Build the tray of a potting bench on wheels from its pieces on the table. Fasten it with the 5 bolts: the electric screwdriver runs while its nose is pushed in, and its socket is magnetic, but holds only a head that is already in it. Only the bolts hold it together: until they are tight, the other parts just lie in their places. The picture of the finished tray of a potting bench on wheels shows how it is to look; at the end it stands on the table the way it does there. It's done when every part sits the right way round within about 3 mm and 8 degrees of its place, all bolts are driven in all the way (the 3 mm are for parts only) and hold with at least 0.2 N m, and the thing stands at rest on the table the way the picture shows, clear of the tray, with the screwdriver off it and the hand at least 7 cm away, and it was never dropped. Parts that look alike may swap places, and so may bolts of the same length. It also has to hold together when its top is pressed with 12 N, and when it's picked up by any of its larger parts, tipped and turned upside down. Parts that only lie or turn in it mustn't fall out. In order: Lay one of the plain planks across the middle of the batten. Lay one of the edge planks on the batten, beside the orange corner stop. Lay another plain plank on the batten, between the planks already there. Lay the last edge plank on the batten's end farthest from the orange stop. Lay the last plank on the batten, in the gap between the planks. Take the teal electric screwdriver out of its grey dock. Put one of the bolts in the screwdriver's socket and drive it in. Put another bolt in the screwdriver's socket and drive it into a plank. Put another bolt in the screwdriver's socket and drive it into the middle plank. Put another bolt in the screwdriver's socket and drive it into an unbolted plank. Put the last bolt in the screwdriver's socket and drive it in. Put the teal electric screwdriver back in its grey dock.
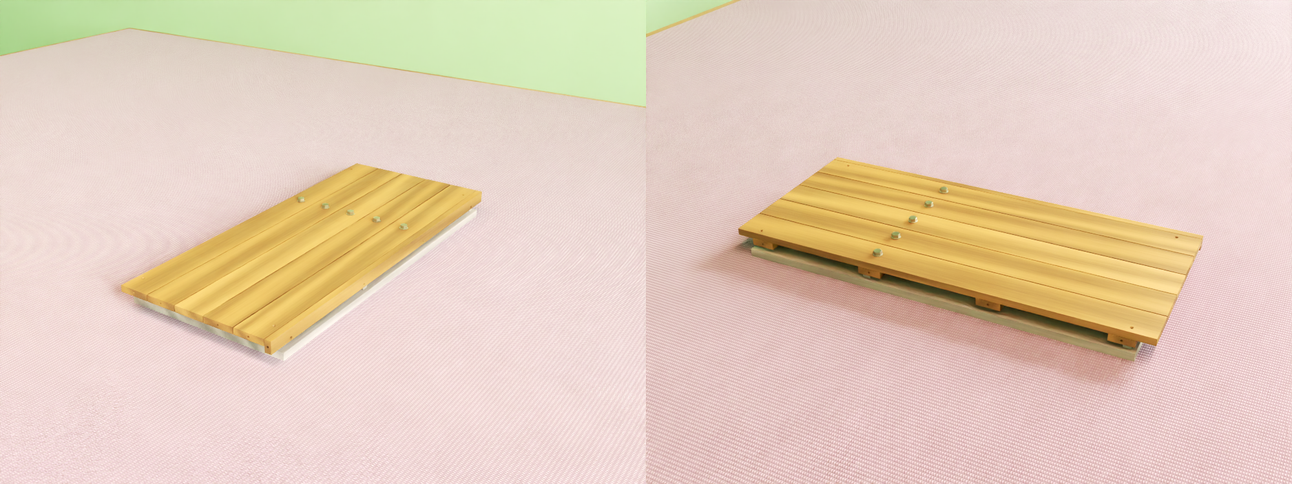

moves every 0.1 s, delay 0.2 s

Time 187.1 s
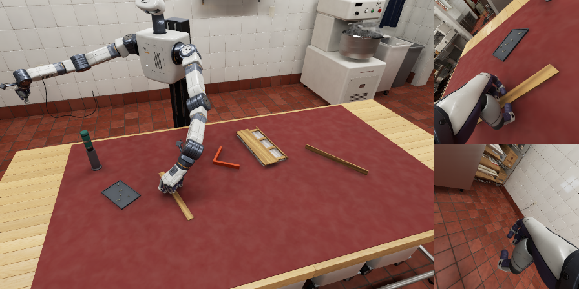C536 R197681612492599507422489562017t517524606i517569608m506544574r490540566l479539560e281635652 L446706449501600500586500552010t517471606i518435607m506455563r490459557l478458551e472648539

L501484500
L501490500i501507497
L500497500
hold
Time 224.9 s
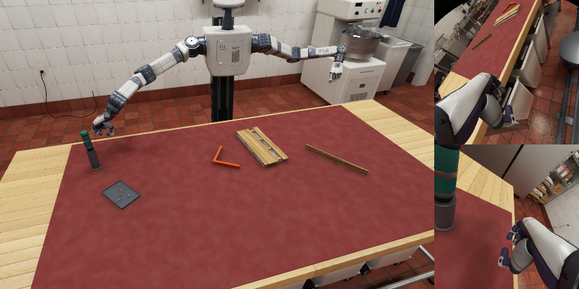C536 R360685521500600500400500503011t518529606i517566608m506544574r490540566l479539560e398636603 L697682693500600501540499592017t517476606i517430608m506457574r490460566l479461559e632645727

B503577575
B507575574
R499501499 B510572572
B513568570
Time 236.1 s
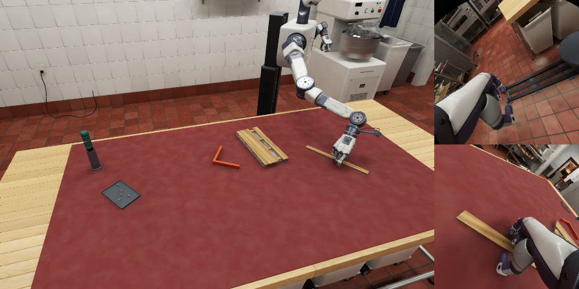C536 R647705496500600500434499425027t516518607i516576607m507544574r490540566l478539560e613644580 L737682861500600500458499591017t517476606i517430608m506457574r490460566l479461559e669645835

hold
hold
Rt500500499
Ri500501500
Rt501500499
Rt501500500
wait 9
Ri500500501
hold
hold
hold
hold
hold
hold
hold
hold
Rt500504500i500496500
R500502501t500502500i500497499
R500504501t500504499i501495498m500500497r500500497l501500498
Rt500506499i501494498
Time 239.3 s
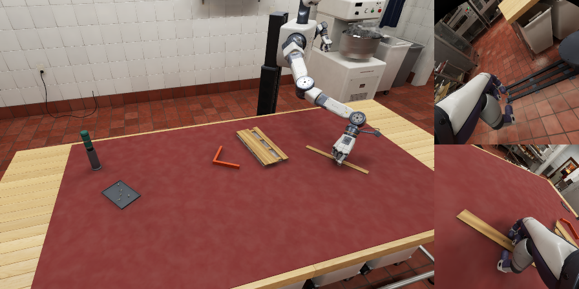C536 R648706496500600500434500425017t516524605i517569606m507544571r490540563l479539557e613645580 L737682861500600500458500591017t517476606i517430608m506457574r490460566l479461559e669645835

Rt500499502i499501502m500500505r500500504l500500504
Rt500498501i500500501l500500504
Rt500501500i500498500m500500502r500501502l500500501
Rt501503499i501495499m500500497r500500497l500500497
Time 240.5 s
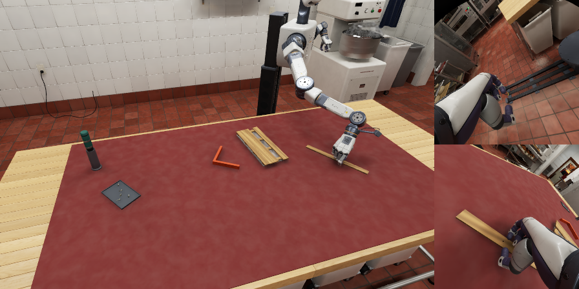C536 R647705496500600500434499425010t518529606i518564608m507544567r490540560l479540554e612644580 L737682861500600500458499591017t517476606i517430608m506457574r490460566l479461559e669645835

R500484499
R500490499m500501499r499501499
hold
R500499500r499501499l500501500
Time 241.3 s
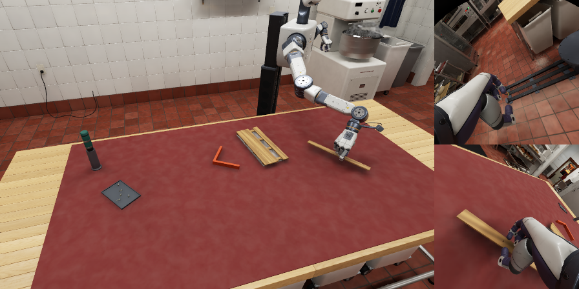C536 R647699496500600500434499425011t518529607i518564608m507545563r490542556l478542551e610642579 L737682861500600500458499591017t517476606i517430608m506457574r490460566l479461559e669645835

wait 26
R500498500
R501492500500499500500
R501486501500497500500
R501484503501492500500
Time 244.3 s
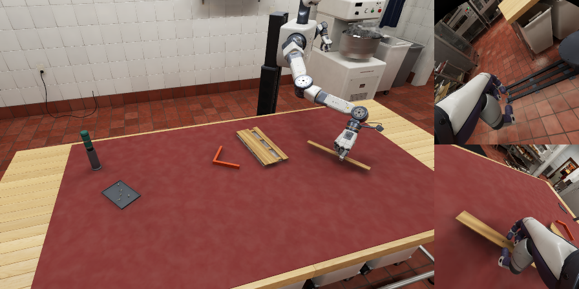C536 R647698496500600500434499425011t517529607i518564608m507545563r490543556l478542551e610642579 L737682861500600500458499591017t517476606i517430608m506457574r490460566l479461559e669645835

R501486505501487500500
R499487508500481500500e465489498
R497488512500477499500
R495490515500474499500
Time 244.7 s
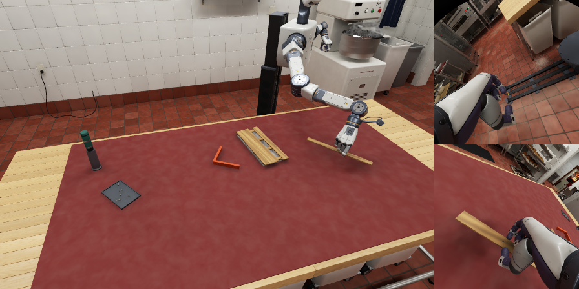C536 R648693497499600500443500418011t517529607i518564608m507545563r490543556l478542551e605641578 L737682861500600500458499591017t517476606i517430608m506457574r490460566l479461559e669645835

R495491515501472499500
R496493515501470500500
R496494515501469500500
R496496516500469499500
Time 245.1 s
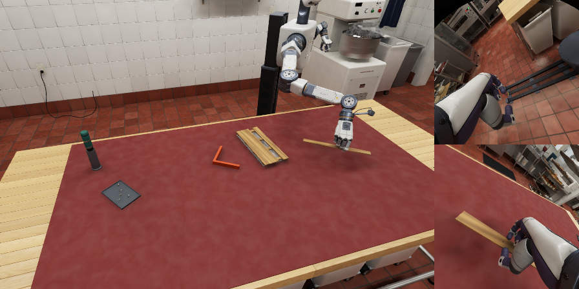C536 R646689503500600500476500403011t517529607i518564608m507545563r490543556l478542551e588634579 L737682861500600500458500591017t517476606i517430608m506457574r490460566l479461559e669645835

R495496515500470499500
R495496515501470499500
R496496516501470499500
R496497517501471499500
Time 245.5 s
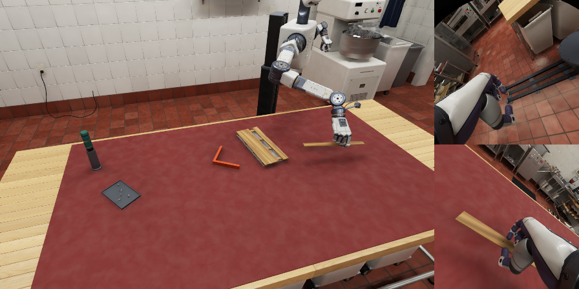C536 R645687509500600500517500401011t517529607i518564608m507545563r490543556l478542551e575623581 L737682861500600500458500591017t517476606i517430608m506457574r490460566l479461559e669645835

R496498517501473499500
R495497517501476500500
R495497516500480500500
R496498514500485499500
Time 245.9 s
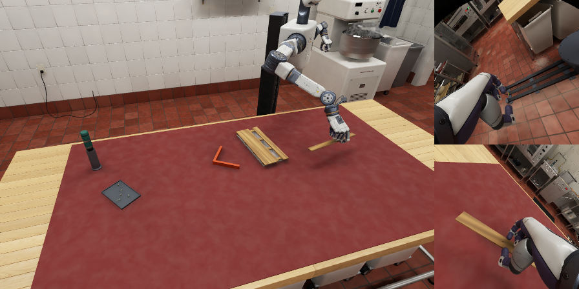C536 R643686516500600501553501415011t517529607i518564608m507545563r490543556l478542551e569611583 L737682861500600500458499591017t517476606i517430608m506457574r490460566l479461559e669645835

R497498511500489499500
R499498507
R500500503501498500500
hold
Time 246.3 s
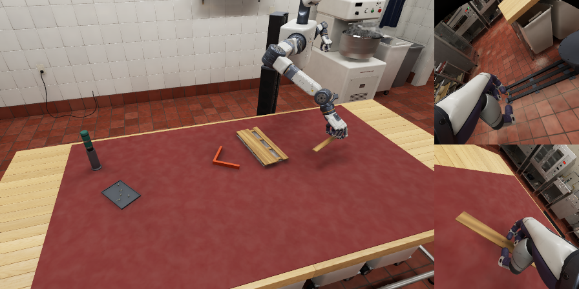C536 R642685521500600501568501427011t517529607i518564608m507545563r490543556l478542551e566604585 L737682861500600500458499591017t517476606i517430608m506457574r490460566l479461559e669645835

hold
hold
B498498498
B492491490
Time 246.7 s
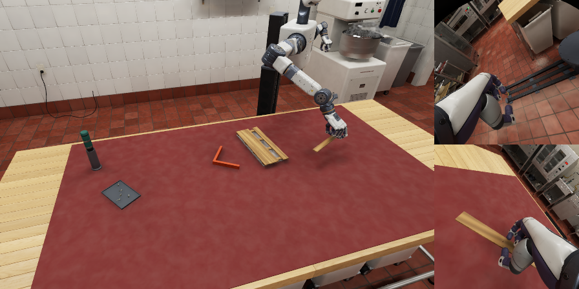C536 R642685521500600502569501427011t517529607i518564608m507545563r490543556l478542551e566603585 L737682861500600500458499591017t517476606i517430608m506457574r490460566l479461559e669645835

B482481476
B471470463
B464461454
B461455449
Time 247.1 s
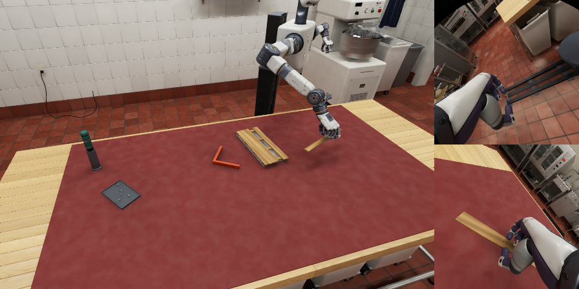C536 R628685519499600502565502424011t517529607i518564608m507545563r490543556l478542551e558603585 L738682854499600500462499592017t517476606i517430608m506457574r490460566l479461559e668645832

B463455450
B469458454
B478467465
B486478477
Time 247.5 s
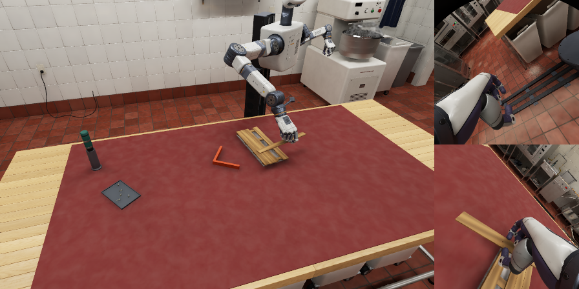C536 R575685512501600502554501416011t517529607i518564608m507545563r490543556l478542551e517603589 L732681828500600501476499597017t517476606i517430608m506457574r490460566l479461559e662645817

hold
hold
hold
hold
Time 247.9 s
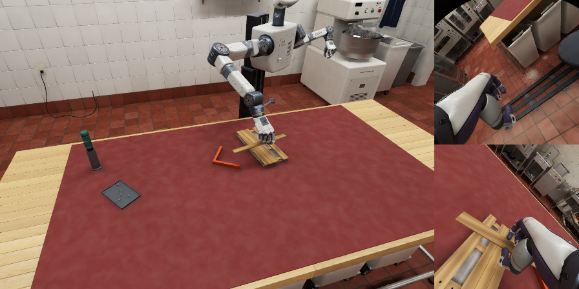C536 R555686511501600502549501413011t517529607i518564608m507545563r490543556l478542551e497603591 L730681817500600501481499598017t517476606i517430608m506457574r490460566l479461559e658645808

hold
hold
hold
hold
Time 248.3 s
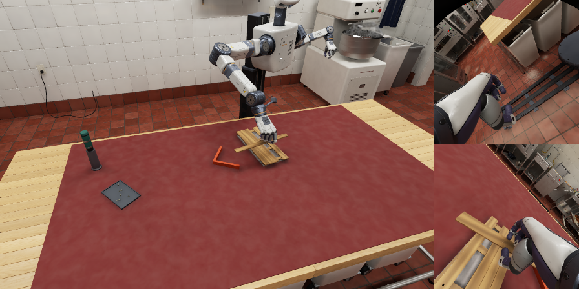C536 R556685511501600502549501413011t517529607i518564608m507545563r490543556l478542551e498603591 L730681817500600500481499598017t517476606i517430608m506457574r490460566l479461559e658645808

Rt500505497
hold
hold
hold
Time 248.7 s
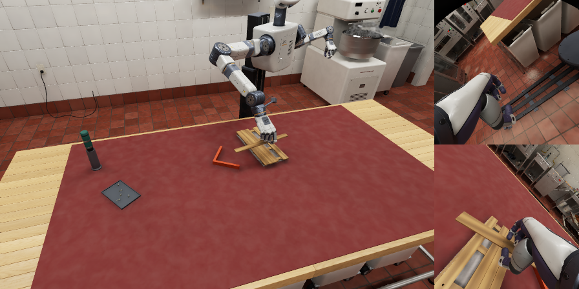C536 R556685511500600502549501413011t517529607i518564608m507545563r490543556l478542551e498603591 L731682817500600500481499598017t517476606i517430608m506457574r490460566l479461559e658645808

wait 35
R500500504500497500500
R499501508500493500500
R498502513500487500500
R498502514501483500500
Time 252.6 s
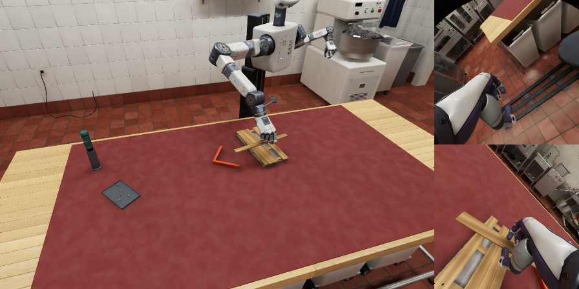C536 R556685512501600502550501413011t517529606i518564608m507545563r490543556l478542551e498603591 L730682817500600501481499598017t517476606i517430608m506457574r490460566l479461559e658645808

R499502514501480499500
R499502513501479499500
R499502512500478500500
R499502512500476500500
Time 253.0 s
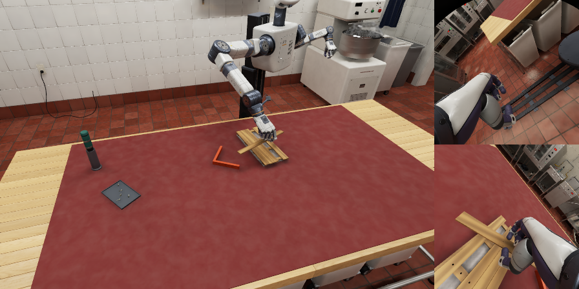C536 R556686517500600503567502426011t517529606i518564608m507545563r490543556l478542551e496601593 L730682817500600500481499598017t517476606i517430608m506457574r490460566l479461559e658645808

R499502512501475500500
R499502512501474500500
R500503512501472500500
R500504512501470500500
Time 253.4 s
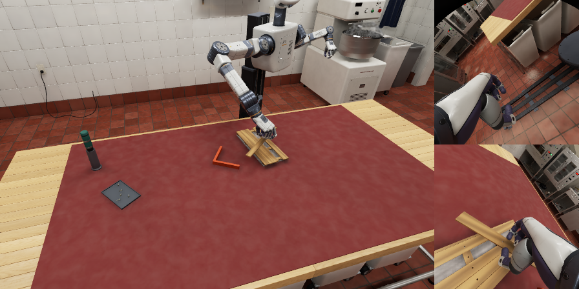C536 R555687522500600503587502450011t517529606i518564608m507545563r490543556l478542551e495603593 L730682817500600500481500598017t517476606i517430608m506457574r490460566l479461559e658645808

R500505512501469500500
R499505514501469501500
R499505515501470501500
R499505515501471501500
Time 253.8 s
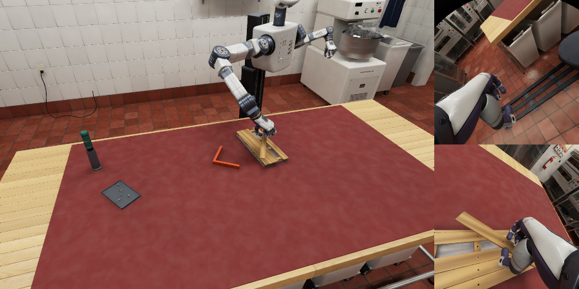C536 R555688526498600504599502487011t517529606i518564608m507545563r490543556l478542551e497608591 L730682817500600500481499598017t517476606i517430608m506457574r490460566l479461559e658645808

R499506515501474500500
R499508513501478500500
R499510513500485501500
R500513513500490501500
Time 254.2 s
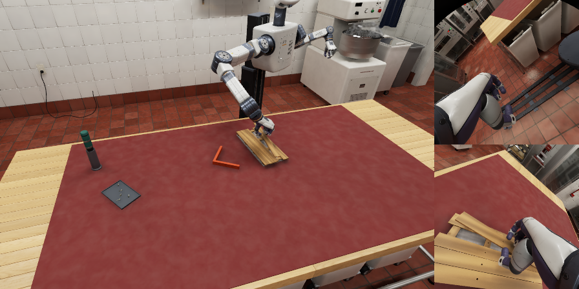C536 R555690532496600504596503526011t517529606i518564608m507545563r490543556l478542551e500613588 L730682817500600501481499598017t517476606i517430608m506457574r490460566l479461559e658645808

R499515510
R499516505
R499513502
hold
